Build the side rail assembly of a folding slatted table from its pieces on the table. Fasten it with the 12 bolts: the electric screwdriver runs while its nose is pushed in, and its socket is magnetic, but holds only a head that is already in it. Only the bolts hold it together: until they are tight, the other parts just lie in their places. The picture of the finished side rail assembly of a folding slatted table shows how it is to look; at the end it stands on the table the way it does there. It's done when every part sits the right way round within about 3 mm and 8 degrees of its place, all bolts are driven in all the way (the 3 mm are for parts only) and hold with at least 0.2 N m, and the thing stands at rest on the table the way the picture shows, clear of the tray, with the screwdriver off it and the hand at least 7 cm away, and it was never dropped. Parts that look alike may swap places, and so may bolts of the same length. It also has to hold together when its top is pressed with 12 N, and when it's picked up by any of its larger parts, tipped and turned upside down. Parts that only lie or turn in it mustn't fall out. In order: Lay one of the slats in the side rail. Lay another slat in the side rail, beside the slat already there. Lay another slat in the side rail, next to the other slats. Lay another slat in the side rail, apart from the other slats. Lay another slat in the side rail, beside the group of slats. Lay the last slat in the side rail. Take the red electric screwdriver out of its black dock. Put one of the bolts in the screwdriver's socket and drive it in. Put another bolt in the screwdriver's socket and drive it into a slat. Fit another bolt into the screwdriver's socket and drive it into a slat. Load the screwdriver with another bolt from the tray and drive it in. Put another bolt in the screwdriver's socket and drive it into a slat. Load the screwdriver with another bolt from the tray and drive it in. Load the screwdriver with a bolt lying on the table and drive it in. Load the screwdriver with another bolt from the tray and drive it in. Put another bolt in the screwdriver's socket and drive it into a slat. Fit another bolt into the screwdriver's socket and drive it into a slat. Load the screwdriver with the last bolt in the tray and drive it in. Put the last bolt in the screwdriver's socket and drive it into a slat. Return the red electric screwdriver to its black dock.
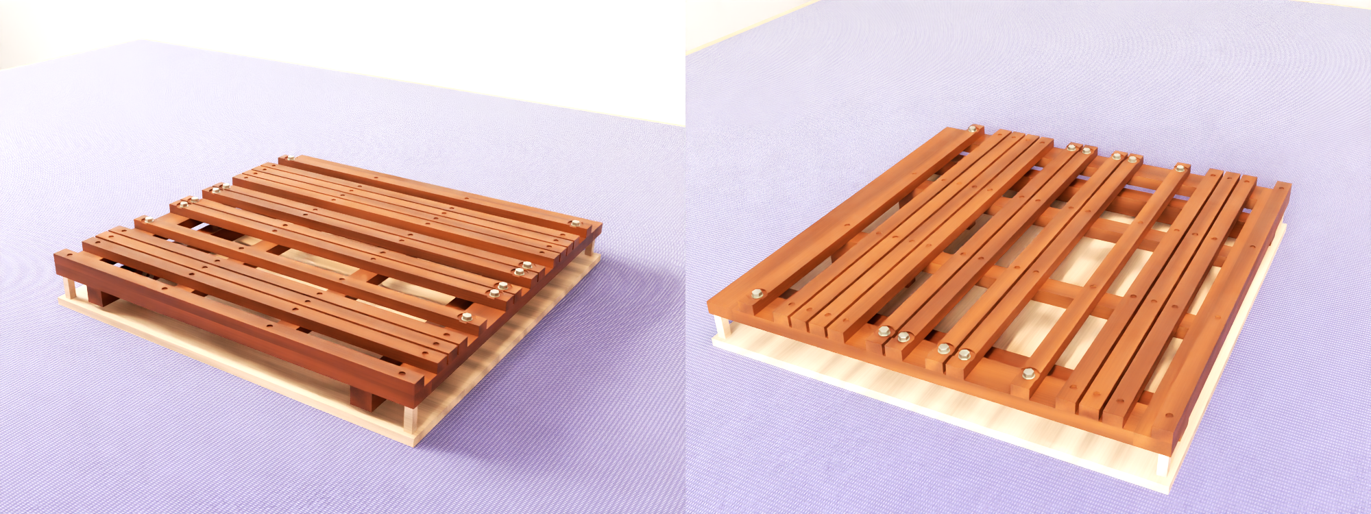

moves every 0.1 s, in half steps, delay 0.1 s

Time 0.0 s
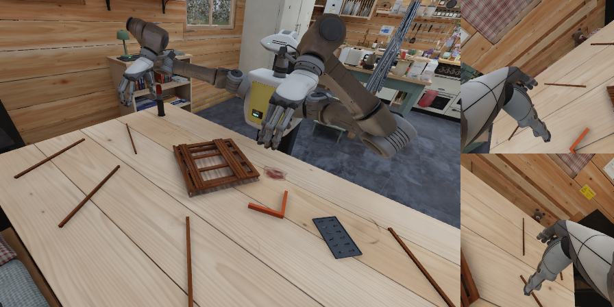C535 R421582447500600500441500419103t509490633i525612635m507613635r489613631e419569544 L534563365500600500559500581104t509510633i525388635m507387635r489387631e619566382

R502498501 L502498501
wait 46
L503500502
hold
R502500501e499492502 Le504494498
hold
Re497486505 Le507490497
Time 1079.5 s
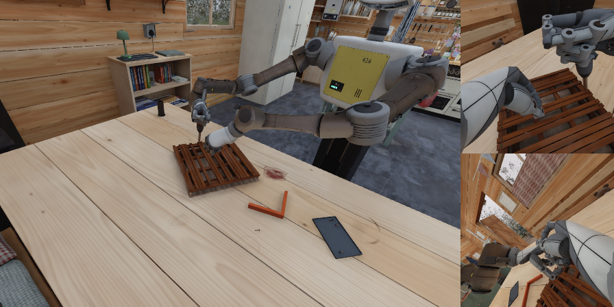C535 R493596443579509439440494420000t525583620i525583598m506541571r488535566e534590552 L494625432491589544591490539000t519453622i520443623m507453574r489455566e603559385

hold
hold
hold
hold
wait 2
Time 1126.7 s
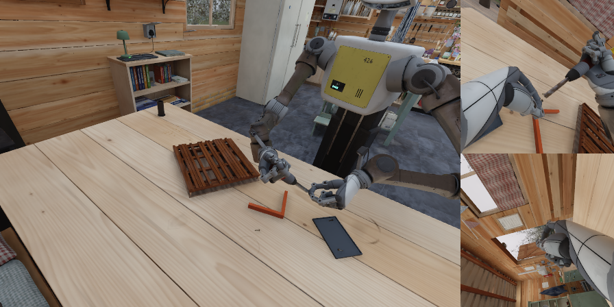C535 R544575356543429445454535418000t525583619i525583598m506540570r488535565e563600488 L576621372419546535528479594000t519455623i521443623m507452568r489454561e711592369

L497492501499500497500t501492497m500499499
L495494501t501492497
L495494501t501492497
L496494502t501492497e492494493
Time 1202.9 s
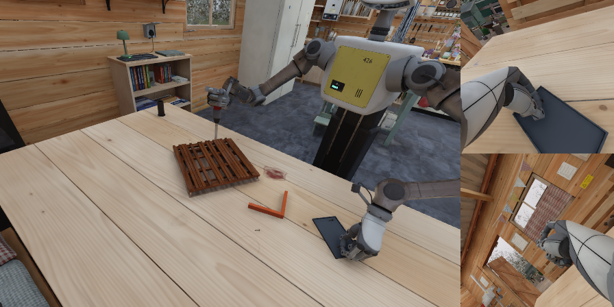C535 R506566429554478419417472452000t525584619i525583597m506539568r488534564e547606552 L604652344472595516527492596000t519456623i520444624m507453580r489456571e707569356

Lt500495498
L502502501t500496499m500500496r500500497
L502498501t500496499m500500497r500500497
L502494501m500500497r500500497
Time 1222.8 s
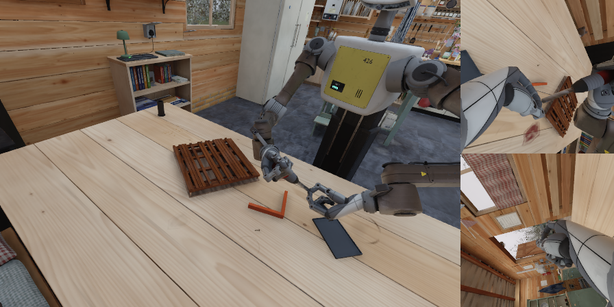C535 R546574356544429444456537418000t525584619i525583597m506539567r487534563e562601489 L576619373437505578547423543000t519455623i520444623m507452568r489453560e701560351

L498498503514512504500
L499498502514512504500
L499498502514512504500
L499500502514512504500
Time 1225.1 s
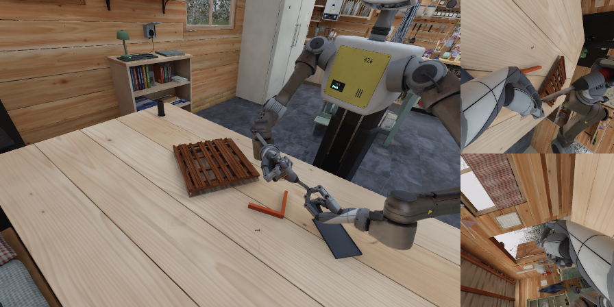C535 R546574356544430444456537418000t525584619i525583597m506539567r488534563e562600489 L577619374458478588559420509000t519454622i519442624m507453571r489454563e695581358

L511506504
L511504504t500499500r500501502
L507502504t500499500m500500501
Lt500499500
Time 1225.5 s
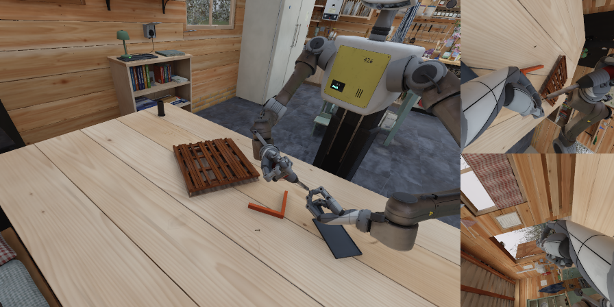C535 R546574356544430444456537418000t525584619i525583597m506539567r488534563e562600489 L579620375458478588559420509000t519454622i519443624m507453573r489456565e696581358

Lm499500501
hold
Lm500500501
Lm500500501
hold
hold
hold
Lr500500501
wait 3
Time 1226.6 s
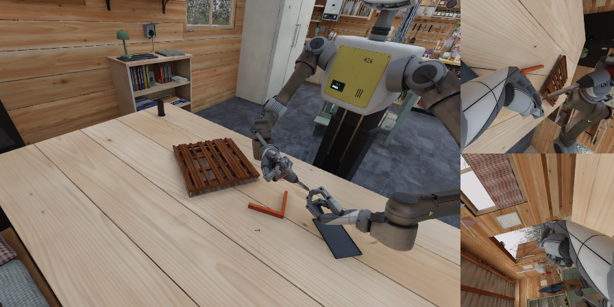C535 R546574356544430445456537418000t525584619i525583597m506539567r488534563e562600489 L579620375458478588559420509000t519454622i519443624m507453574r489456566e696581358

hold
hold
hold
hold
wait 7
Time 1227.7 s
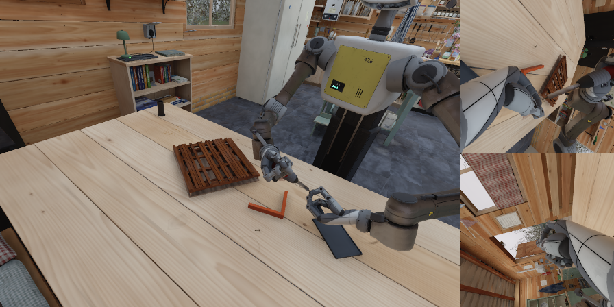C535 R546574356544430445456537418000t525584619i525583597m506539567r488534563e562600489 L579620375458478588559420509000t519454622i519443624m507453574r489456566e696581358

hold
hold
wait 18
Rm500502496
hold
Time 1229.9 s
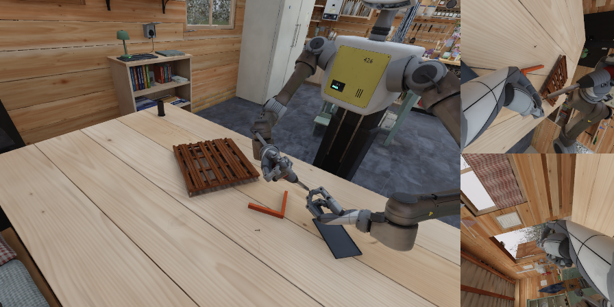C535 R546574356544430445456537418000t525584619i525583597m506539567r488534563e562600489 L579620375458478588559420509000t519454622i519443624m507453574r489456566e696581358

hold
hold
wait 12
R501494503
R490486501
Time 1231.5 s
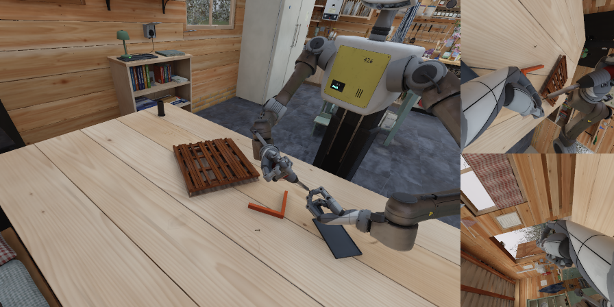C535 R546574356544430445456537418000t525584619i525583597m506539567r488534563e562600489 L579620375458478588559420509000t519454622i519443624m507453574r489456566e696581358

R476478502 L500498504
R461472514501500503500 L491498511499500502500
R452470530500498507500 L478498522496500502500
R449478554502498515500e446482540 L460498536487504502500e463498492
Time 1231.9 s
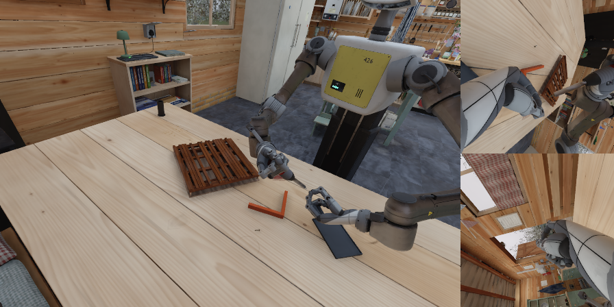C535 R540570357546430445455536418000t525584619i525583597m506539567r488534563e556597490 L577620376458479588559420509000t519454622i519443624m507453574r489456566e695582358

R453490574504496521500 L446498547479508504500
R459498588503494525500 L439496552471510506500
R467504590502494527500 L439496552465512507500
R472506590504494528500e462498571 L441494551463514508500
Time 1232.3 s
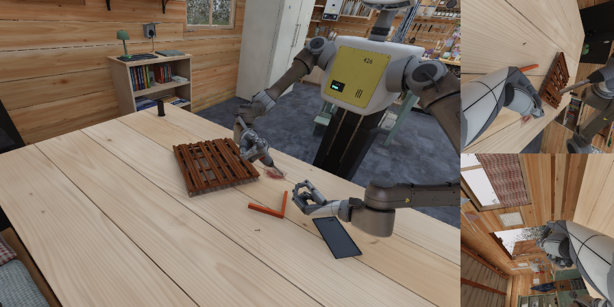C535 R531569370556438445453531418000t525584619i525583597m506539567r488534563e547596502 L567621384463489592562423516000t519454622i519443624m507453574r489456567e687581357

R474508590504494528500e465494570 L441496551463512508500
R473508591502494527500 L441496551461512507500
R473508591501494529500 L443496552462512505500
R472508593503492530500e478492564 L443496552464512506500
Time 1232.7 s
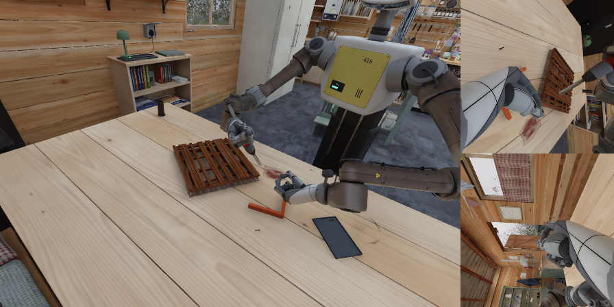C535 R525572390569453445450523417000t525584619i525583597m506539567r488534563e539596522 L553622395474517595569435531000t519454622i519443624m507453574r489456567e670576354

R472508593503492530500 L443498552463512508500
R472508593502494527500e483486560 L443498552463512508500e423484508
R474508590502494527500 L443496552463512508500
R474506590503494530500 L443496552463512508500
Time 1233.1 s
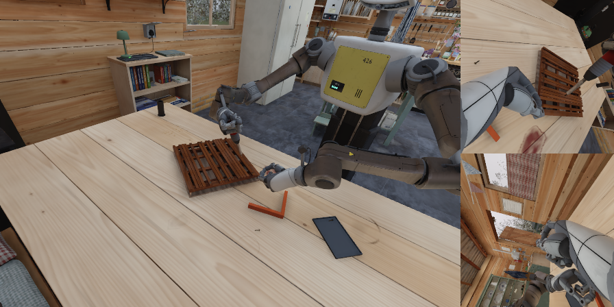C535 R519575409579469447449515415000t525584619i525583597m506539567r488534563e535593536 L541623405482540590576448539000t519454622i519443624m507453574r489456567e655572355

R473506591503492530500 L442498554463512508500
R474506590504492528500 L442498554463512508500
R475510588504494528500e489480549 L444498555463512508500
R475514588503494530500m500502496 L444498555463514508500
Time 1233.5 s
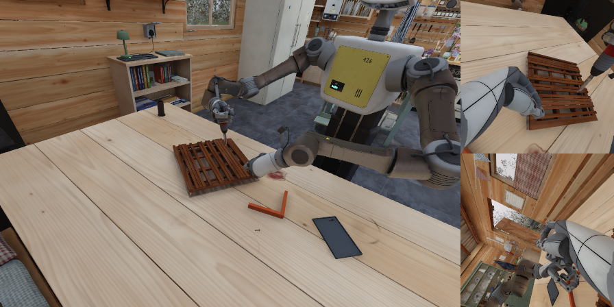C535 R514577426585485450450508413000t525584619i525583597m506539567r488534563e534591546 L530624414487560579582461543000t519454622i519443624m507453574r489456567e644573360

R476516586503492530500 L445500553464514506500
R479526578503492525500 L445500553463512508500
R482536566504494521500 L445500553464512509500e423490552
R488544547502496515500 L448500553468510507500
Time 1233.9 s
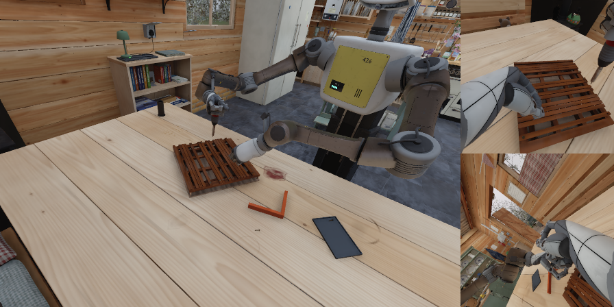C535 R508583445588504453453500412000t525584619i525583597m506538567r488534563e534589558 L516625425491580559588479542000t519454622i519443624m507453574r489456567e623571371

R495546527 L450498549473508507500
R500536512 L461500537481506505500
R503522502 L477498523
R504512498 L488498512497500501500
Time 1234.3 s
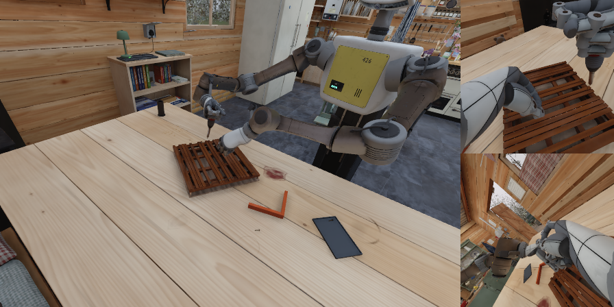C535 R506592451589508454454498411000t525584619i525583597m506538567r488534563e535591558 L506625434491589545591489539000t519454622i519443624m507453574r489456567e613570380

R504506498 L493498508499500502500
R503502499501500505500 L496498507
R503502502e495494497 L497498505
R503500502501500503500 L500498504
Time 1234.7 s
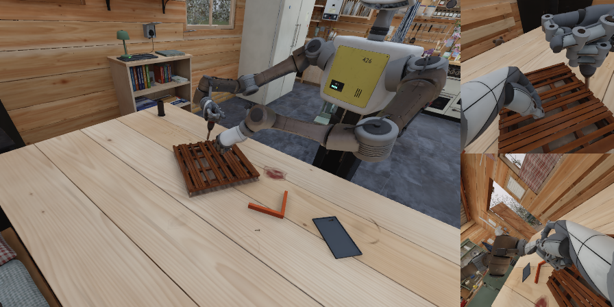C535 R506594450589509455455498411000t525584619i525583597m506538567r488534563e536591558 L504625435491589544591490539000t519454622i519443624m507453574r489456567e611570381

L501498503
hold
hold
hold
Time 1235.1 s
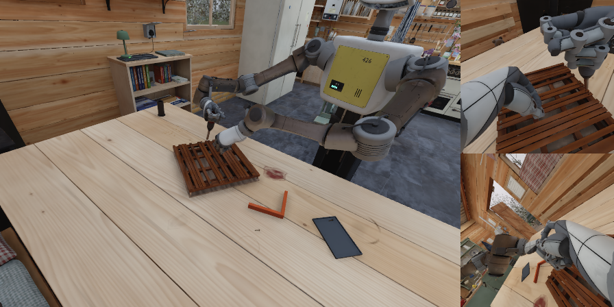C535 R506595451589509455455498411000t525584619i525583597m506538567r488534563e535591558 L503625436491589544591490539000t519454622i519443624m507453574r489456567e611570382

hold
hold
hold
hold
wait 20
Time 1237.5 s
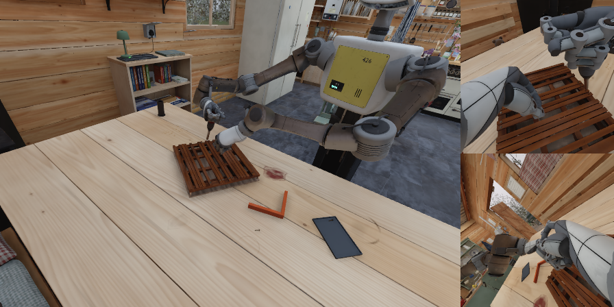C535 R506595451589509455455498411000t525584619i525583597m506538567r488534563e535591558 L503625436491589544591490539000t519454622i519443624m507453574r489456567e611570382

hold
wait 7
R504498498
R507502500
R508504498
